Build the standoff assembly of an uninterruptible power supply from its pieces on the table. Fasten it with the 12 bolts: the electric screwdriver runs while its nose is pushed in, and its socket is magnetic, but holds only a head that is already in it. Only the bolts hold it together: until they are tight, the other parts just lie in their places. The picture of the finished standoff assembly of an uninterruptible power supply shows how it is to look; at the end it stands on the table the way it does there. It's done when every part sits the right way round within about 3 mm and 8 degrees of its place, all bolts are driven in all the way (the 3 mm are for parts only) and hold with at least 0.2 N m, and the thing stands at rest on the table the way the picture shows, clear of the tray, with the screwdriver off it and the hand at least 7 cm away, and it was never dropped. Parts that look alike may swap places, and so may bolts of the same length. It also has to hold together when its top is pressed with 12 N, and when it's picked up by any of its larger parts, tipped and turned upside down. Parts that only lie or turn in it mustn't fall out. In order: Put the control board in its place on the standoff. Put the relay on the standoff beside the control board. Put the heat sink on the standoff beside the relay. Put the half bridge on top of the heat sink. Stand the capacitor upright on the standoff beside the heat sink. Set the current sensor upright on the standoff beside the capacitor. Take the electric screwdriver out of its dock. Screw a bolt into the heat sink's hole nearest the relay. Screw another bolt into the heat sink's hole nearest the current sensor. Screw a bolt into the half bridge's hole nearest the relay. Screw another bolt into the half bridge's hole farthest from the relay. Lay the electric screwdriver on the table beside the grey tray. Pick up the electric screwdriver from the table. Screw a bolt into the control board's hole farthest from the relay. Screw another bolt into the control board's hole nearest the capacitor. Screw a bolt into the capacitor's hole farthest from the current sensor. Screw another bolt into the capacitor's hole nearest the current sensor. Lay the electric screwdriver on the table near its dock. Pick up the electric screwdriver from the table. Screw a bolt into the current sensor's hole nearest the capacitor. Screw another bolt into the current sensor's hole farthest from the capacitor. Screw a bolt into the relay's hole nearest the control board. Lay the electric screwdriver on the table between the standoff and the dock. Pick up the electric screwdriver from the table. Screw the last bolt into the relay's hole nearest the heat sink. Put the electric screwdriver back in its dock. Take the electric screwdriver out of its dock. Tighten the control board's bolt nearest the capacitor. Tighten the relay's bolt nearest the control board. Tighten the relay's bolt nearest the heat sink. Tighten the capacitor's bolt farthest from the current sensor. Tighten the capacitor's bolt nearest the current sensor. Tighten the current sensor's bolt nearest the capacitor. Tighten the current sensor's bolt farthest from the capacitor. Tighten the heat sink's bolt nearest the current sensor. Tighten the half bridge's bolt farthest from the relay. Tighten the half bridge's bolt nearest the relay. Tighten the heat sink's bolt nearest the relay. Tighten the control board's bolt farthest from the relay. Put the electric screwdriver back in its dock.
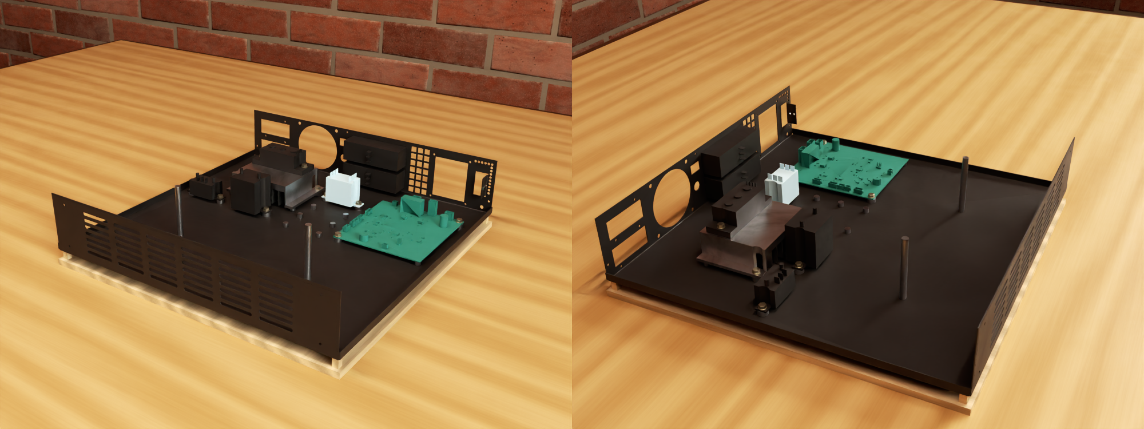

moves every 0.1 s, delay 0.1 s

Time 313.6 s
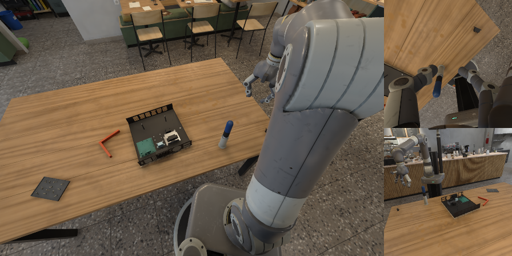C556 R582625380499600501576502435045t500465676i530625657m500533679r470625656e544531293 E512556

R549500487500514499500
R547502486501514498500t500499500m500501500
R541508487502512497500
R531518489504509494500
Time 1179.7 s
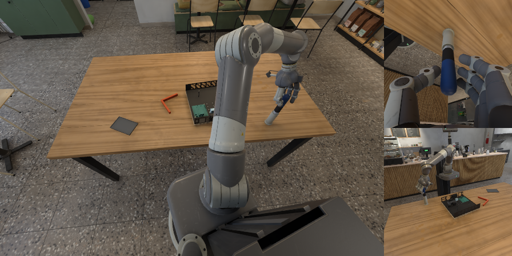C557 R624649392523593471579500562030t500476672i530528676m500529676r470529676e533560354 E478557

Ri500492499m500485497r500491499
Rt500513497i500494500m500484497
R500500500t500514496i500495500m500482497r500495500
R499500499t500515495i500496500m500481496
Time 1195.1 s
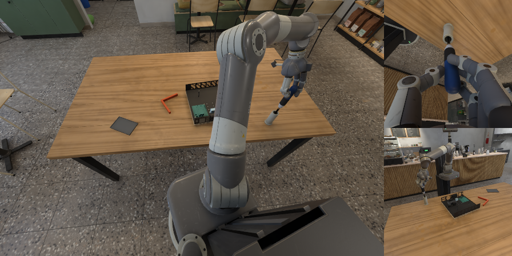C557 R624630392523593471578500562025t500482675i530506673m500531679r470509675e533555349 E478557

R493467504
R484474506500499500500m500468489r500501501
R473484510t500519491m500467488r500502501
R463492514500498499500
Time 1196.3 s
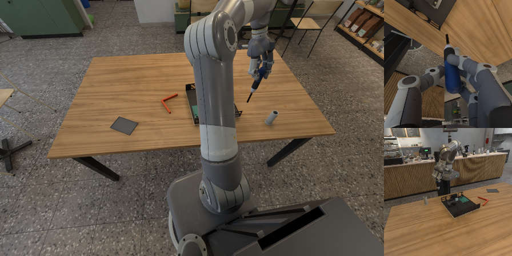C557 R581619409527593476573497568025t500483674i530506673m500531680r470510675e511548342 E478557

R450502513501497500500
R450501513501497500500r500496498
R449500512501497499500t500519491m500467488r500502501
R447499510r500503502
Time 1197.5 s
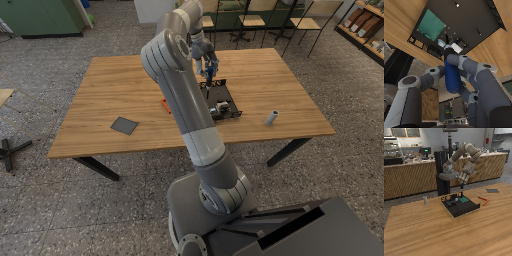C557 R521633424533593482565492575025t500483675i530506673m500532680r470508675e484558340 E478557

R496520501
R498512500t500519492m500469489r500496498
R500505500
Rt500519491m500467488r500500499
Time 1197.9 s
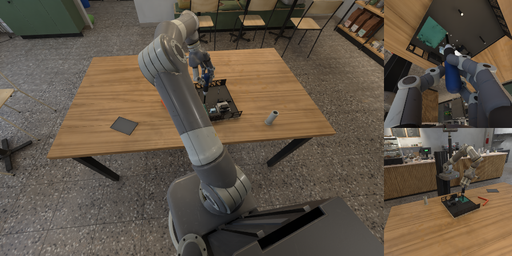C557 R519641424533593482565492576025t500483675i530505673m500532680r470509675e483560341 E478557

Rt500520491m500466488r500503501
hold
hold
Rt500519491m500469489r500496498
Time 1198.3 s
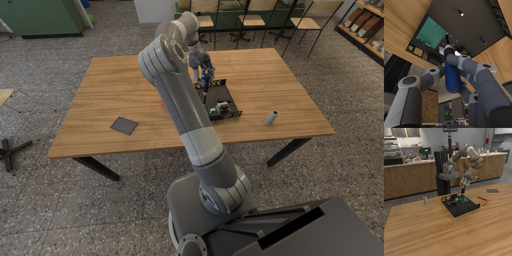C557 R519641425533593482565492576025t500483675i530505673m500532680r470510675e483560341 E478557

hold
hold
Rt500520491m500466488r500502502
Rr500503502
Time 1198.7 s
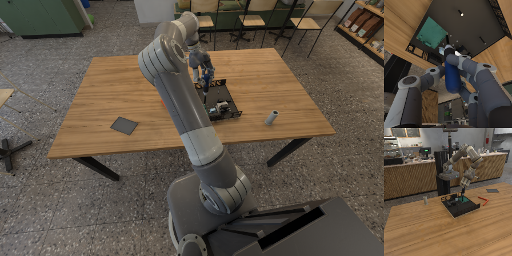C557 R519641425533593482565492576025t500483675i530505673m500532680r470507674e483560341 E478557

hold
Rm500467488
Rt500519491m500469489r500496497
hold
Rr500496498
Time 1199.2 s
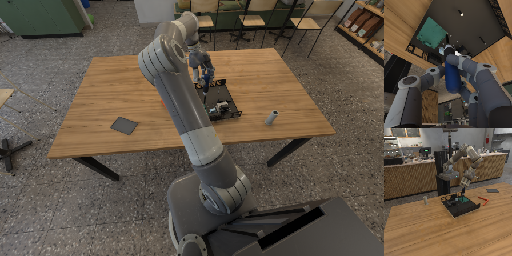C557 R519641425533593482565492576025t500483675i530505673m500532680r470509675e483560341 E478557

Rt500520491m500466488r500502502
Rr500503503
Rr500503502
Rt500519491m500469489r500496497
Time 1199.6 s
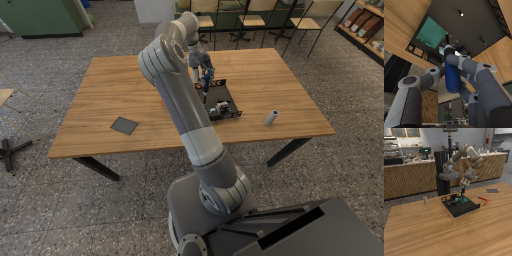C557 R519641425533593482565492576025t500483675i530505673m500532680r470509675e483560341 E478557

Rr500495497
hold
Rt500520491m500466488r500503502
Rr500504502
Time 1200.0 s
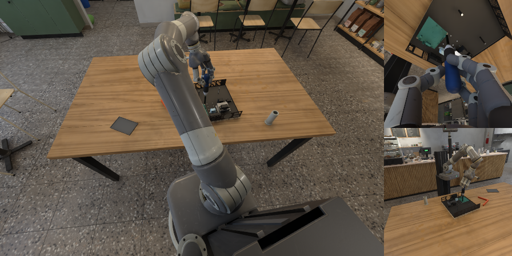C557 R519641425533593482565492576025t500483675i530505673m500532680r470507674e483560341 E478557

R500499499
R500499498502500500500m500467488r500501501
R499500497503500500500t500519491m500469489r500495497
R499501498r500495497
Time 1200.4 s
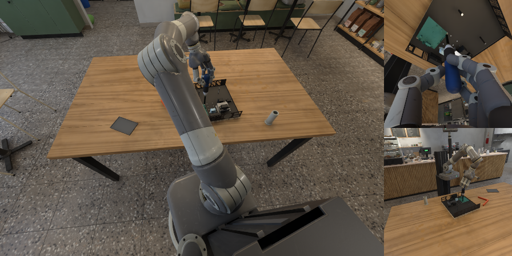C557 R520642424533593483565491576025t500483675i530505673m500532680r470510676e482559340 E478557

R500503500
R500503500t500520491m500466488r500503502
R500502499
R499501499r500504502
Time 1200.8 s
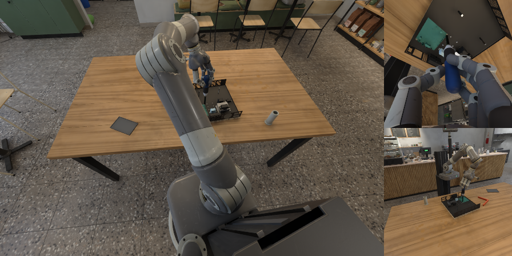C557 R519643424533593484565490576025t500483675i530505673m500532680r470508675e482559339 E478557

R500501500m500467488r500501501
Rt500519491m500469489r500496497
hold
hold
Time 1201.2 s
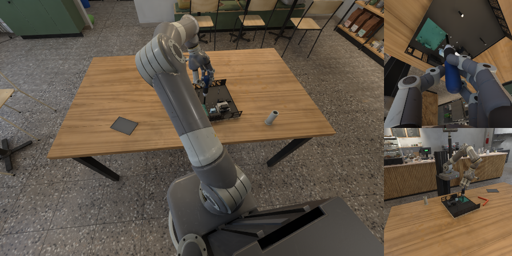C557 R519643424533593484565490576025t500483675i530505673m500532680r470510676e482559339 E478557

Rt500520491m500466488r500503502
hold
hold
Rt500519491m500469489r500496498
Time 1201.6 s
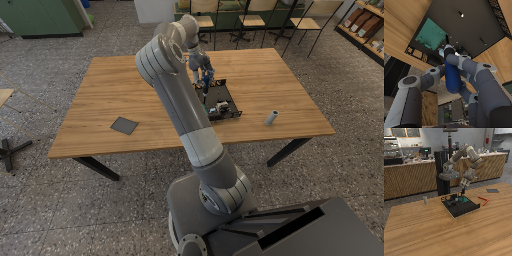C557 R519643424533593485565490576025t500484675i530505673m500532680r470509675e482559340 E478557

hold
hold
Rt500520491m500466488r500502502
Rr500503502
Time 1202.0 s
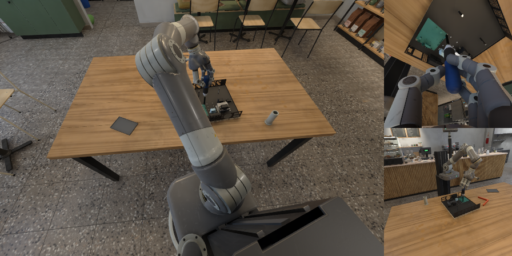C557 R519643424533593485565490576025t500483675i530505673m500532680r470508674e482559339 E478557

hold
Rt500519492m500469490r500496498
hold
hold
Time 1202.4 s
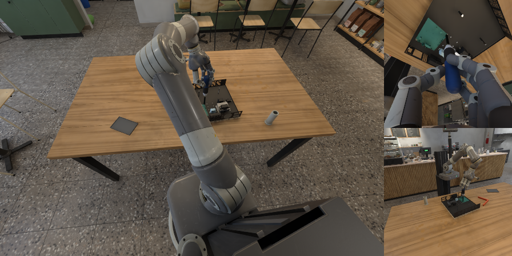C557 R519643424533593485565490576025t500484675i530505673m500532680r470510676e482559339 E478557

R500499500t500520491m500466488r500502501
R501497500r500503502
R501496501r500503501
hold
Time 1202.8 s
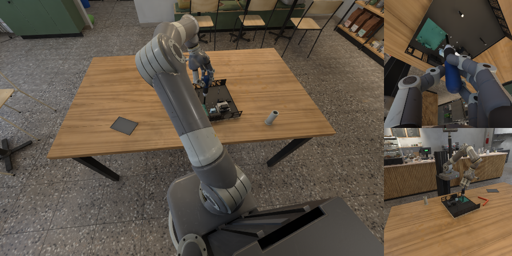C557 R519643424533593484565490576025t500484675i530505673m500532680r470509676e482559339 E478557

Rt500519491m500469489r500496497
R500500500
R500501500
R500501500t500520491m500466488r500503502
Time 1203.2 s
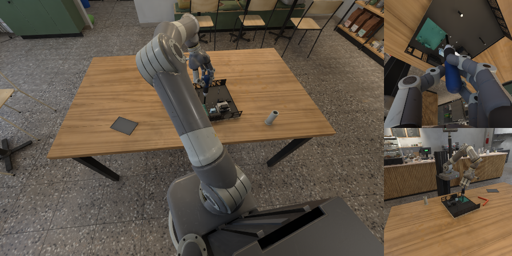C557 R520643424533593484565490576025t500484675i530505673m500532680r470508674e482559340 E478557

hold
Rt500520490
Rt500519491m500469489r500496497
Rr500495497
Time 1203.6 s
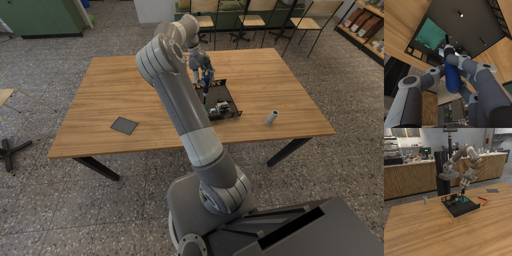C557 R520643424533593484565490576025t500484675i530505673m500532680r470510676e482559340 E478557

hold
Rt500520491m500466488r500503502
hold
Rt500520490
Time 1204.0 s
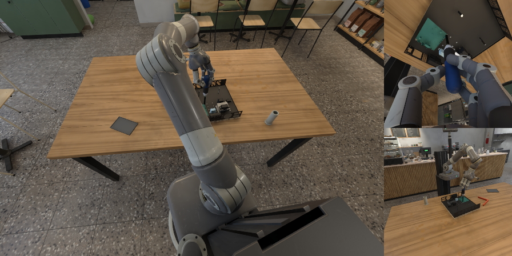C557 R519643424533593484565490576025t500484675i530505673m500532680r470508674e482559340 E478557

Rt500519491m500469489r500496498
hold
hold
Rt500520491m500466488r500502502
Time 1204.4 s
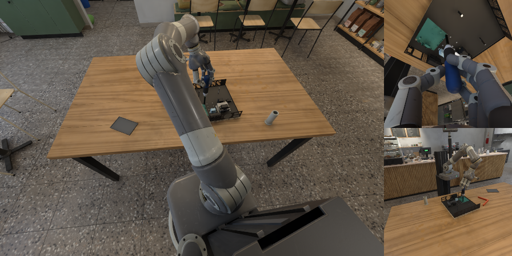C557 R520643424533593484565490576025t500484675i530505673m500532680r470508674e482559340 E478557

Rr500504502
hold
Rt500519491m500469489r500496497
Rr500495497
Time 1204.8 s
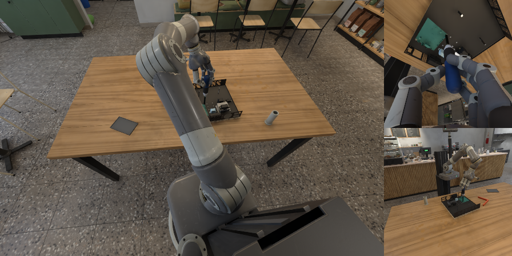C557 R520643424533593484565490576025t500484675i530505673m500532680r470511676e482559340 E478557

hold
R500497500t500520491m500466488r500503502
R500496501t500520490
hold
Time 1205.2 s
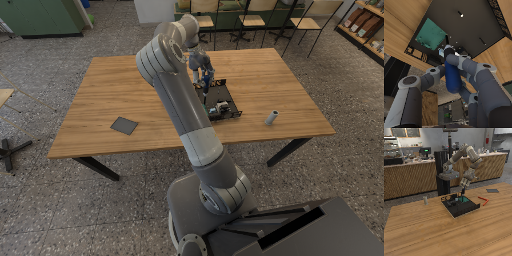C557 R519643424533593484565490576025t500484675i530505673m500532680r470508674e482559340 E478557

R499499500t500519492m500469490r500496498
R499500499t500519491
R500501499
R500501500t500520491m500466488r500503502
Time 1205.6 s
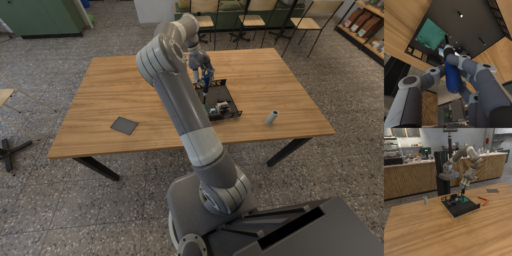C557 R519643424533593484565490576025t500484674i530505673m500532680r470508675e482559340 E478557

R500501500
hold
Rt500518491m500468489r500496497
hold
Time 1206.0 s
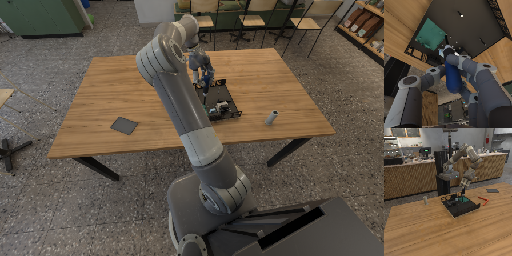C557 R519643424533593484565490576025t500484674i530505673m500532680r470511676e482559340 E478557

hold
Rt500519491m500466488r500503502
hold
hold
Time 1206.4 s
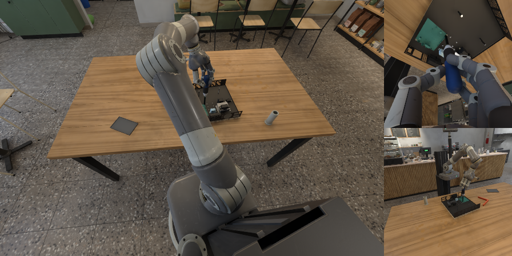C557 R519643424533593484565490576025t500484674i530505673m500532680r470508674e482559340 E478557

Rt500518492m500468490r500496498
Rm500468489
hold
Rt500519491m500466488r500503502
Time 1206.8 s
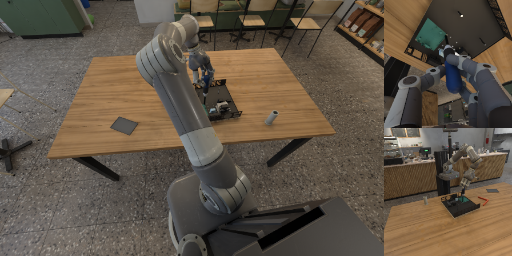C557 R519643424533593484565490576025t500484674i530505673m500532680r470508675e482559340 E478557

hold
hold
Rm500468489r500496497
Rt500518492
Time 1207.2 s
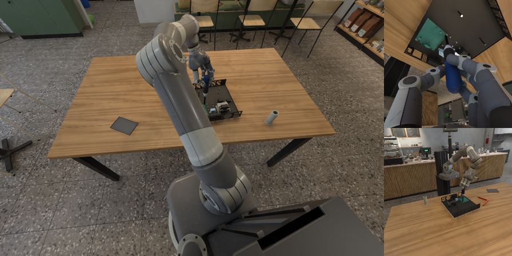C557 R519643424533593485565490576025t500484674i530505673m500532680r470510676e482559340 E478557

R500498501
R500497502t500519491m500466488r500503502
R501497502r500504503
hold
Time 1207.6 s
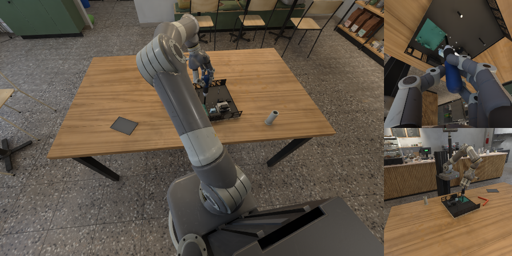C557 R519643425533593484565490576025t500484674i530505673m500532680r470508674e482560340 E478557

Rr500501501
R500500500t500518492m500468490r500495497
Rm500468489
R500500500
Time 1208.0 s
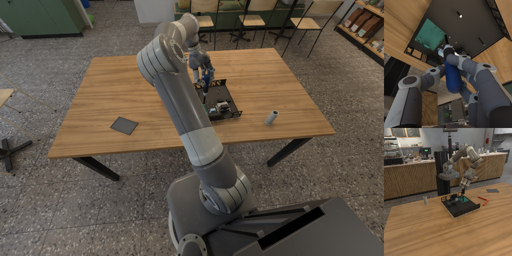C557 R520643425533593484565490576025t500484674i530505673m500532680r470509675e482560340 E478557

R500500500t500519490m500466487r500503501
Rr500504502
hold
Rt500518492m500468489r500496498
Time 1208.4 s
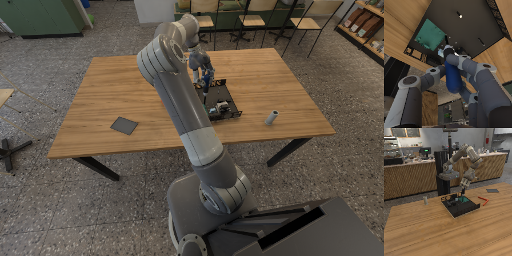C557 R520643425533593484565490576025t500484674i530505673m500532680r470509675e482560340 E478557

hold
hold
Rt500519491m500466487r500502501
Rr500504502
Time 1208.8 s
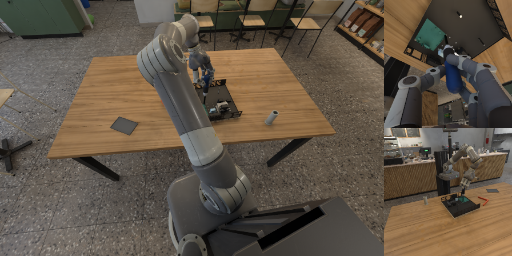C557 R520643425533593484565490576025t500484674i530505673m500532680r470508674e482560340 E478557

hold
Rm500466488r500501501
Rm500468489r500495497
hold
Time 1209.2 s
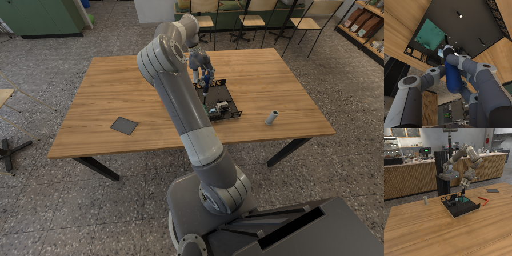C557 R520643425533593484565490576025t500484674i530505673m500532680r470511676e482560340 E478557

Rt500518492
Rt500519491m500466488r500503502
hold
hold
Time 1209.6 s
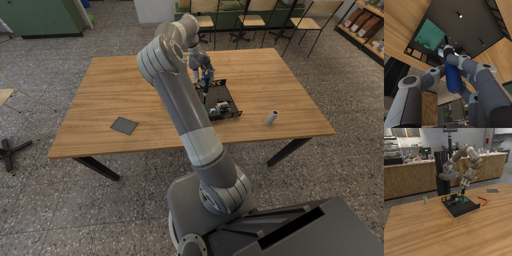C557 R520643425533593484565490576025t500484674i530505673m500532680r470508674e482560340 E478557

R500500500t500518492m500468489r500496498
R500501500
R500502500
Rt500519491m500466488r500502502
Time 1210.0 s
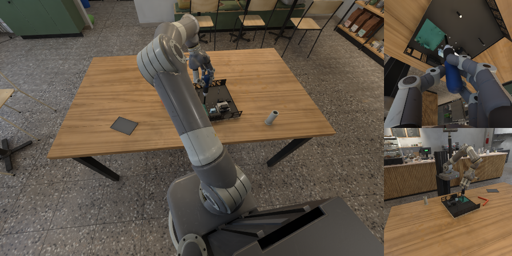C557 R520643425533593485565490576025t500484674i530505673m500532680r470508675e482560341 E478557

R499503499r500503502
R499503499
Rt500518492m500468489r500496497
R500503500
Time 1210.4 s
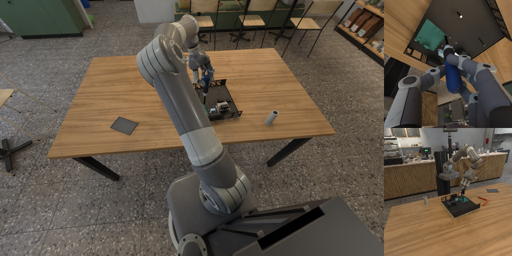C557 R519644425533593485565490576025t500484674i530505673m500532680r470510676e482560341 E478557

hold
R500503500t500519491m500466488r500503502
R500503500
R500504500
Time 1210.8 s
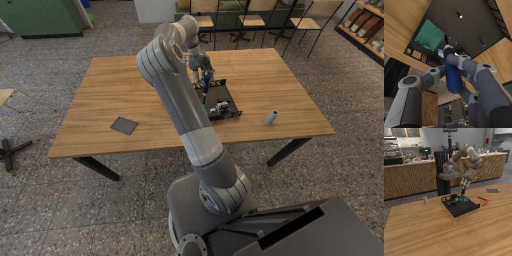C557 R519644425533593485565490576025t500484674i530505673m500532680r470508674e482560341 E478557

Rt500518492m500468490r500496498
Rm500468489
R500503500
Rt500519491m500466487r500503501
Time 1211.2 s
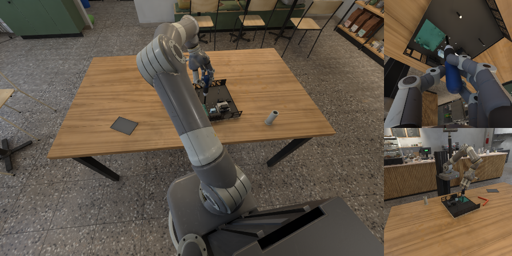C557 R519644425533593485565489576025t500484674i530505673m500532680r470508675e482560341 E478557

Rm500466488r500503502
hold
Rr500501501
Rt500518492m500468489r500495497
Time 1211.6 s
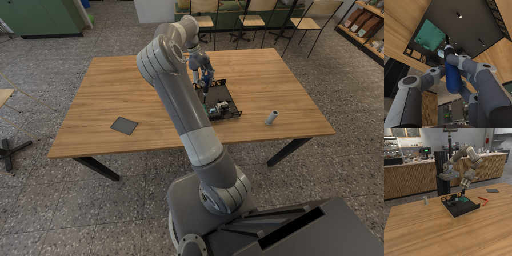C557 R520644425533593485565489576025t500484674i530505673m500532680r470510676e482560341 E478557

hold
hold
R500504500m500466488r500503502
R500504500t500519491
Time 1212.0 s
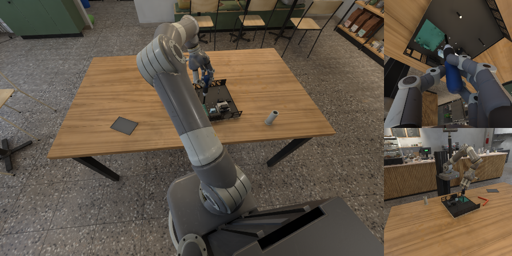C557 R519644425533593485565489576025t500484674i530505673m500533680r470507674e482560341 E478557

hold
R500504499r500501500
Rt500518492m500468489r500495497
R499504499r500495497
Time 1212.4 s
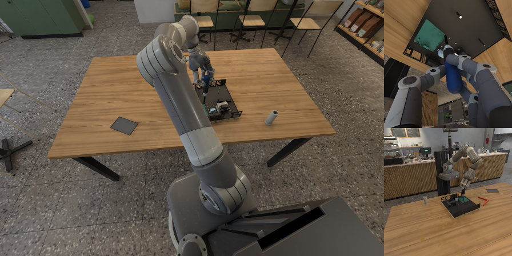C557 R520644425533593485565489576025t500485674i530505673m500533680r470510676e482560341 E478557

hold
Rm500465488r500503502
R500505500t500519491
hold
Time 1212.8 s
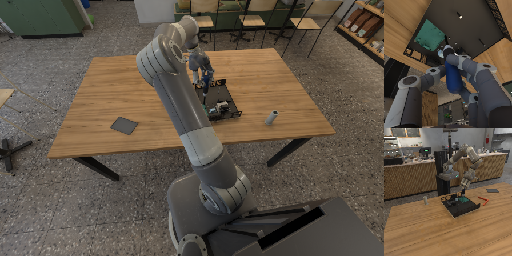C557 R519644425533593485565489576025t500484674i530505673m500533680r470508674e482560341 E478557

Rt500518492m500468489r500496497
Rr500495497
hold
Rm500465488r500503502
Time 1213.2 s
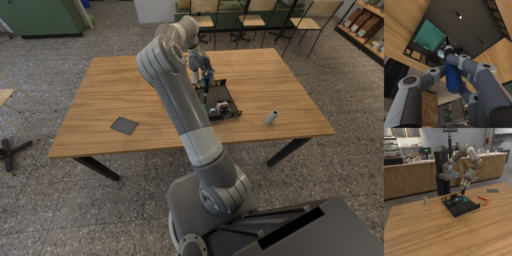C557 R519645425533593485565489576025t500485674i530505673m500533680r470507674e482560341 E478557

Rt500518492
R500505499
Rt500517492m500468489r500497498
Rt500518492m500466488r500500499
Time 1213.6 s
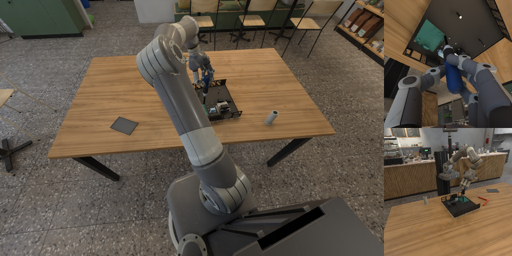C557 R519645425533593485565489576025t500485674i530505673m500533680r470510676e482560341 E478557

Rt500517493m500468490r500496498
Rt500518492m500465488r500502501
hold
hold
